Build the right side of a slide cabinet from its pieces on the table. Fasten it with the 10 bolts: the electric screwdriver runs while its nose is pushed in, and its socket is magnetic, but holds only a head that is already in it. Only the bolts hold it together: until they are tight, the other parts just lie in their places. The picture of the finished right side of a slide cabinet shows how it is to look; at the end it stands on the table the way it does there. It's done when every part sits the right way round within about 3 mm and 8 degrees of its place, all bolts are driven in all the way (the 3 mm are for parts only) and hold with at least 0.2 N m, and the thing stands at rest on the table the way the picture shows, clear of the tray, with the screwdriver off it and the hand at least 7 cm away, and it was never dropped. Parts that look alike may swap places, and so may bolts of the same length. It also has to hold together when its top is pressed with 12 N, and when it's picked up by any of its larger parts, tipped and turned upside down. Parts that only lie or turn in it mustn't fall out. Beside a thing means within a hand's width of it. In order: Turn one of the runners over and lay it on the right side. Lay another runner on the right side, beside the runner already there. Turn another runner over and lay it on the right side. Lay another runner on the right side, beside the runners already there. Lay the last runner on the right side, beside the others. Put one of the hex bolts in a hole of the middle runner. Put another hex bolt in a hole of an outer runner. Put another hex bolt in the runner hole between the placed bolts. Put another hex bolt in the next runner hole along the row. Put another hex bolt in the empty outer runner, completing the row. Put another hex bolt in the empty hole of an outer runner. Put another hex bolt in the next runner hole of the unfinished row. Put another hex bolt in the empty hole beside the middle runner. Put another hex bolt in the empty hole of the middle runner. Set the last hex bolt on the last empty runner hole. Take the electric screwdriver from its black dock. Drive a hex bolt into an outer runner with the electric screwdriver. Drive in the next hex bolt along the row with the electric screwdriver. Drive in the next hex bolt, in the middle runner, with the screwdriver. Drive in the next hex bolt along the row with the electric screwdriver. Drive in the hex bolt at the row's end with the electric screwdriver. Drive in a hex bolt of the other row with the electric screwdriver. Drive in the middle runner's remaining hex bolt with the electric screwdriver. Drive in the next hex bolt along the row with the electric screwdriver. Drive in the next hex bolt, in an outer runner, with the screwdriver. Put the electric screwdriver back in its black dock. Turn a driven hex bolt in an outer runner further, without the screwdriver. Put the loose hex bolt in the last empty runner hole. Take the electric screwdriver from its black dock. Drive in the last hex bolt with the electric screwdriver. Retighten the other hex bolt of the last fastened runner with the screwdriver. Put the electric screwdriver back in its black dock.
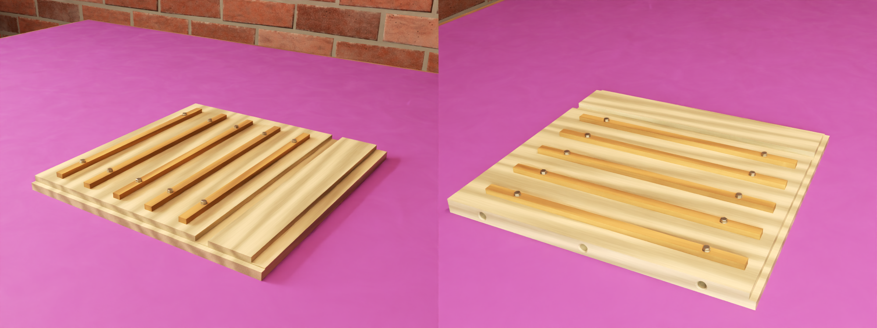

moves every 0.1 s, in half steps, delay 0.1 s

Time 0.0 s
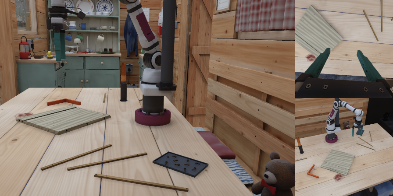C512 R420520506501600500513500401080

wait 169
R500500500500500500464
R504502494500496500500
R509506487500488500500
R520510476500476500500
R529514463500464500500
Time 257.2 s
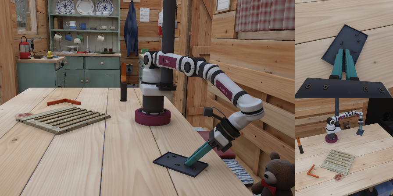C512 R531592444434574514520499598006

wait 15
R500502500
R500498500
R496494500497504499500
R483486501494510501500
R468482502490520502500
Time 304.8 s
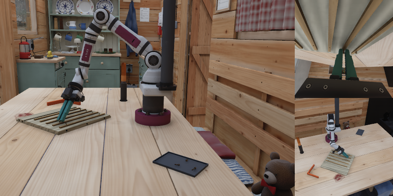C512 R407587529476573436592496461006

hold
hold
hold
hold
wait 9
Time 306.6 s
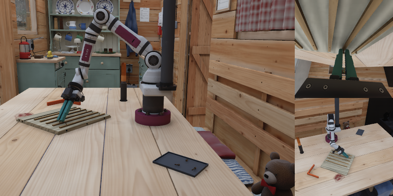C512 R407587529476573436592496461006

hold
hold
hold
hold
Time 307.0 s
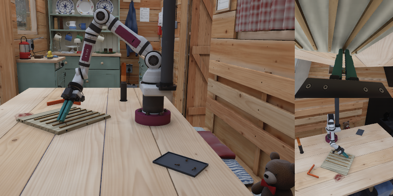C512 R407587529476573436592496461006

hold
hold
hold
hold
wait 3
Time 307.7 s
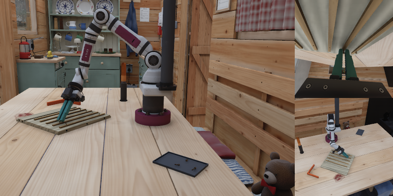C512 R407587529476573436592496461006

hold
hold
hold
hold
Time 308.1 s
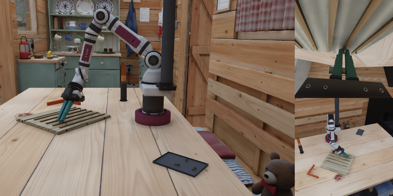C512 R407587529476573436592496461006

hold
hold
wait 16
R500500500500500500515
R500500500500500500507
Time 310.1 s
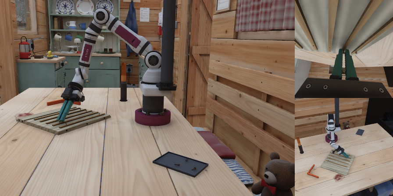C512 R407587529476573436592496461006

hold
hold
hold
R500496500
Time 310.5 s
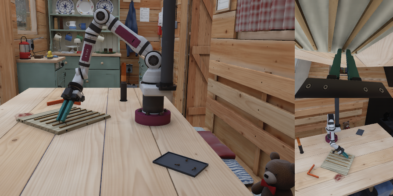C512 R407587529476573436592496461013

R503490497500500500503
R509482487504496500500
R519476474509492500500
R535474456515486500500
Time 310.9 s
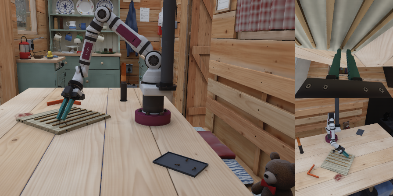C512 R409585527477575437593497463016

R548476441522480499500
R557482432525476497500
R562486428527474496500
R564488424527474496500
